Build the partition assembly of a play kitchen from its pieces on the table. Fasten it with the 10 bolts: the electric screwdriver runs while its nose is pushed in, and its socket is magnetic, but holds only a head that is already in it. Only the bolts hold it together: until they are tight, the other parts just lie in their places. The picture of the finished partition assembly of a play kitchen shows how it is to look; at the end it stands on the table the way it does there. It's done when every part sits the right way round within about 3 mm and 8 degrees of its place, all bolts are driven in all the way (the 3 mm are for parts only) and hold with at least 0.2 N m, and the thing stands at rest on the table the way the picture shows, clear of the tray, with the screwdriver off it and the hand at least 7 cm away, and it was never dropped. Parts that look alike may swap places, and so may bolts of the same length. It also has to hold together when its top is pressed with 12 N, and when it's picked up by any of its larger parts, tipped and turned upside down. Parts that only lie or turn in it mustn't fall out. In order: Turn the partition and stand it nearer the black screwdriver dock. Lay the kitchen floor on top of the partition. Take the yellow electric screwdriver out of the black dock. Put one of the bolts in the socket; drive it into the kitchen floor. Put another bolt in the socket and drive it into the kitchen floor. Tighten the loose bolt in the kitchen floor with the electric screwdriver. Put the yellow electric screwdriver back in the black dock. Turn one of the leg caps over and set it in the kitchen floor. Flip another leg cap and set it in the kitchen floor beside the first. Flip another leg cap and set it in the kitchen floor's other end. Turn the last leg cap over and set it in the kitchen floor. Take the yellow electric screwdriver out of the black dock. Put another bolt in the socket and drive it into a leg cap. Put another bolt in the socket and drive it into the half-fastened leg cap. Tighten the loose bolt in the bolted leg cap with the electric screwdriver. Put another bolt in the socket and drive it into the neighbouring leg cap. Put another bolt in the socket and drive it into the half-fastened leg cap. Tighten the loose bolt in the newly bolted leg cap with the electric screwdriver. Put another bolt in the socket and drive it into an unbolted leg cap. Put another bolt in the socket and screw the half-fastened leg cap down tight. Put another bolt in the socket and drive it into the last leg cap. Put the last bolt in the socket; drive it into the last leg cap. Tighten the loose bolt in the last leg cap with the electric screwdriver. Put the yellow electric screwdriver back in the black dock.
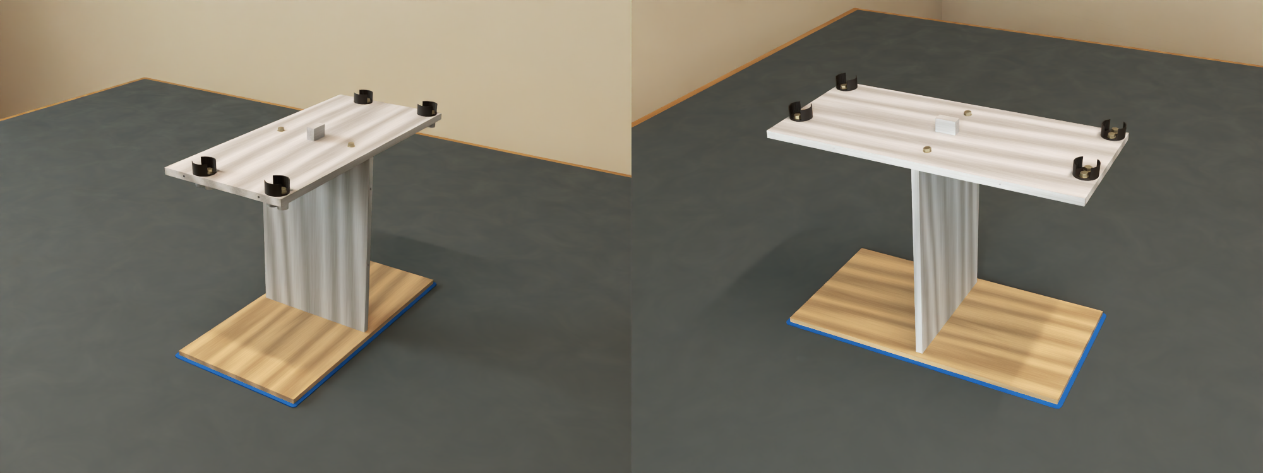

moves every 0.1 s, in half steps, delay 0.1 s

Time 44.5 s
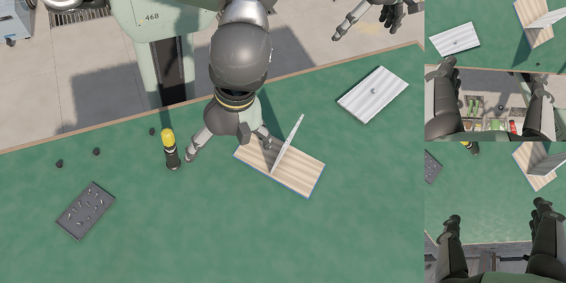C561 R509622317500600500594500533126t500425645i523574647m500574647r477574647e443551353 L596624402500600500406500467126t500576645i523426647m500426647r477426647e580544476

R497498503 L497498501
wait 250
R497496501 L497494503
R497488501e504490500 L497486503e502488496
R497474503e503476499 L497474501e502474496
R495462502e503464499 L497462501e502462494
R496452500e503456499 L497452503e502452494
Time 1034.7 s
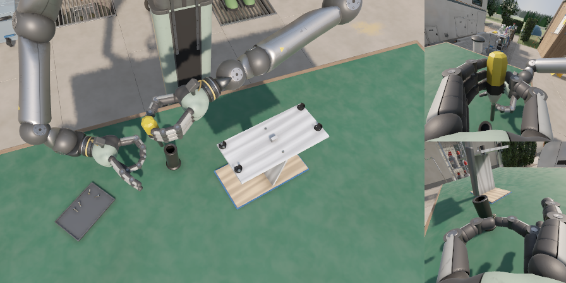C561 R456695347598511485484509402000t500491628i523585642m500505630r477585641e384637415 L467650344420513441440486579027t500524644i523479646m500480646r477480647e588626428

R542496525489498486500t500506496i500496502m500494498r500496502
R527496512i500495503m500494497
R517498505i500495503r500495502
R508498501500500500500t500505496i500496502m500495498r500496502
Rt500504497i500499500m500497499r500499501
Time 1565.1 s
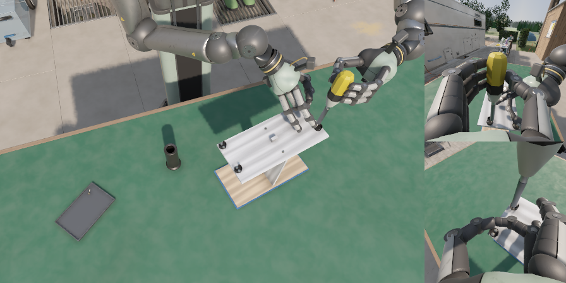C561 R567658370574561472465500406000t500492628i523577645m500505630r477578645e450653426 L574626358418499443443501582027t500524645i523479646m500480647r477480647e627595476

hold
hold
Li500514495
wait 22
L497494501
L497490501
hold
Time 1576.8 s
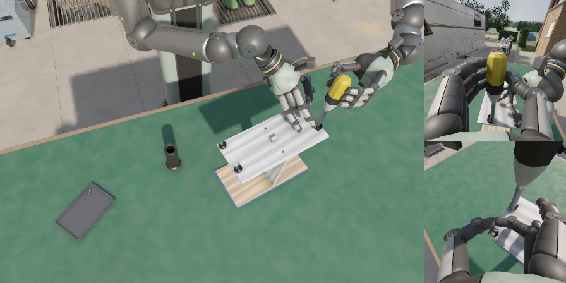C561 R567658370574561472465500406000t500492628i523577645m500505630r477578645e450652426 L574630358418499443443501582027t500524645i523479646m500480646r477480647e626596474

hold
hold
hold
hold
hold
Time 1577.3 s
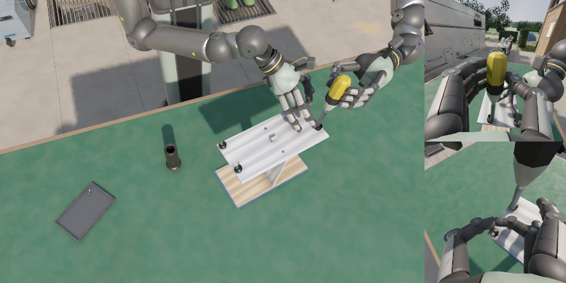C561 R567658370574561472465500406000t500492628i523577645m500505630r477578645e450652426 L574630358418499443443501582027t500524645i523479646m500480646r477480647e626596474

hold
hold
hold
hold
hold
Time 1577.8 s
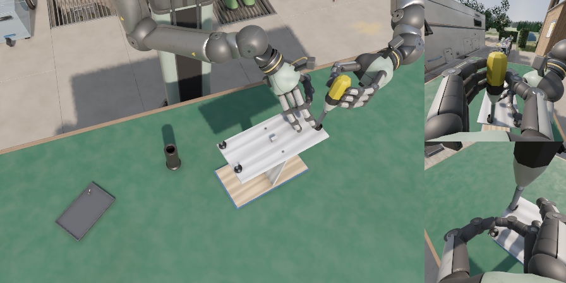C561 R567658370574561472465500406000t500492628i523577645m500505630r477578645e450652426 L574630358418499443443501582027t500524645i523479646m500480646r477480647e626596474

hold
hold
hold
hold
hold
hold
hold
hold
hold
hold
hold
Li500514495
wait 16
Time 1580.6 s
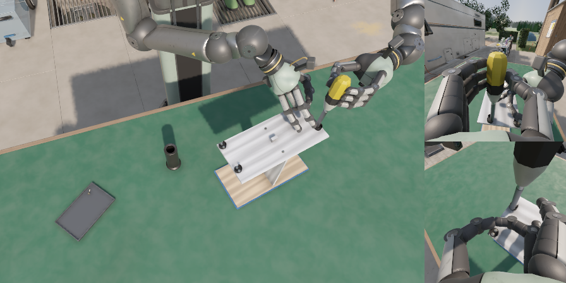C561 R567658370574561472465500406000t500492628i523577645m500505630r477578645e450652426 L574630358418499443443501582027t500524645i523480646m500480646r477480647e626596474

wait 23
Lr500514496
hold
hold
Lr500514495
hold
hold
hold
hold
hold
hold
hold
hold
hold
hold
hold
hold
hold
hold
hold
hold
hold
hold
hold
hold
hold
hold
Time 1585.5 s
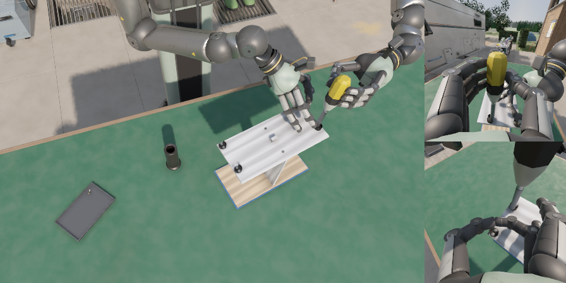C561 R567658370574561472465500406000t500492628i523577645m500505630r477578645e450652426 L574630358418499443443501582027t500524645i523480646m500480646r477480647e626596474

hold
hold
hold
hold
hold
hold
hold
hold
hold
hold
hold
hold
Lm500512496
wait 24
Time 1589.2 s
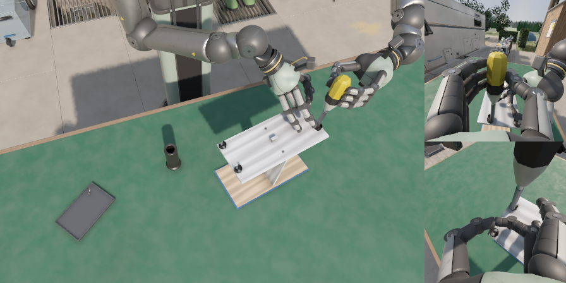C561 R567658370574561472465500406000t500492628i523577645m500505630r477578645e450652426 L574630358418499443443501582027t500524645i523480646m500480646r477480647e626596474

hold
hold
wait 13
Ri500501500r500501499
R497494501498498499500t500501499i500508496m500497498r500509496 L499502502502500501500
R493486497495496502500t500497500i500519490m500504499r500514492 L501502498504500502500
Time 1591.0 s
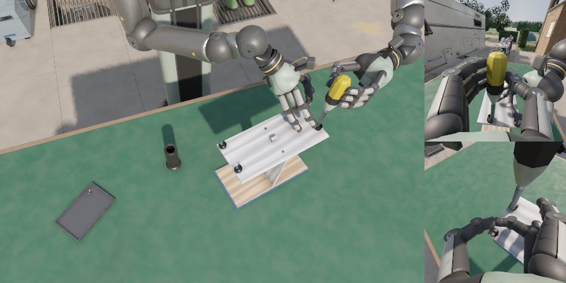C561 R567658370574561473465500406000t500492628i523578645m500505630r477578645e450652426 L574630358418499443443501582027t500524645i523480646m500480646r477480647e626596474

R486478487487494505500t500494500i500518489m500508500r500518489 L502502495507500503500
R480470476476488509500i500513491r500513491 L505500489511500505500
R470464465465480515500t500496501i500505495r500513490e490494448 L508500482516500509500
R458464456456474520500i500505496 L510502476521500511500
R451464448449470521500i500506495 L513506471525500513500
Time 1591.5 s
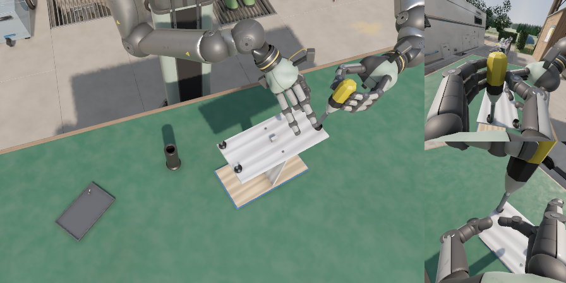C561 R562650363572562468478476405008t500486629i523594636m500512630r477599632e449652419 L576630354418500443444490582027t500524645i523480646m500480646r477480647e626596472

R449468447447468521500 L515506470527500514500
R448474449447466522500 L515508470527498514500
R447480451447464522500i500504497e449480432 L515510471527498514500
R450486450449460521500 L513510475523500512500e486522468
R450492445454458521500i500504496 L509508480519500511500
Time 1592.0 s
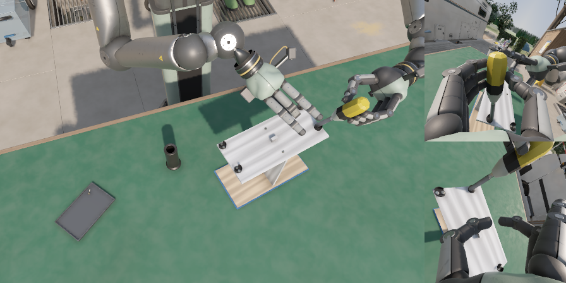C561 R549643349571558460516431429009t500486629i523599633m500513630r477603629e437648402 L581632346418503443447464576027t500524645i523480646m500480646r477480647e625599465

R451496442457456523500i500503497 L506502487512500507500
R454500441460454526500 L502496495505500502500
R457504440462452527500 L497486503498500499500e497508497
R458508440463450525500i500501499 L492478508493500497500
R457512440463450525500 L488474512490500493500e500506511
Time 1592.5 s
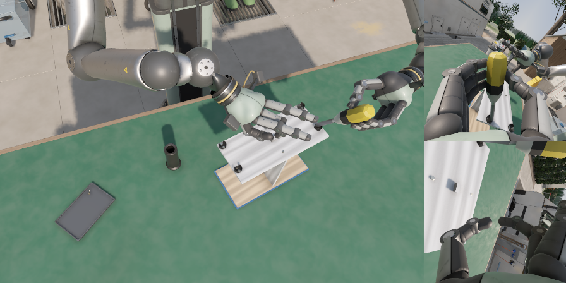C561 R536644331573561470559421482009t500486629i523602629m500513630r477603629e423635381 L582631344417503444448457574027t500524645i523480646m500480646r477480647e623602462

R453518438463450525500 L485470513488500493500
R449522441462450523500 L473472512488500493500
R447526446461450520500 L458476510490502493500
R443528451462450518500 L441484509
R438528453462448518500 L427490507496502498500
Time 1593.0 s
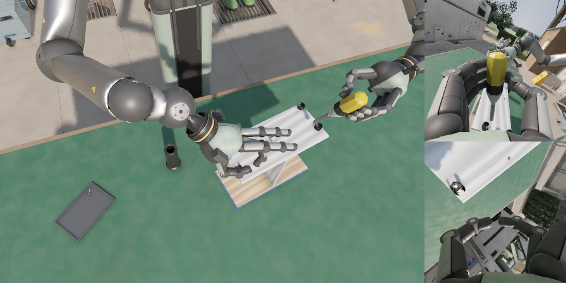C561 R524650316571567480569437535009t500486629i523602629m500513630r477603629e416625372 L575626346417503444446467578027t500524645i523480646m500480646r477480647e623603466

R433528464460448517500 L420494504498502499500
R429528473460448515500 L417498505501502498500
R423530486460448517500 L414498506503502499500
R418532497460448517500 L413500505
R413534505462448518500 L415500504503500499500
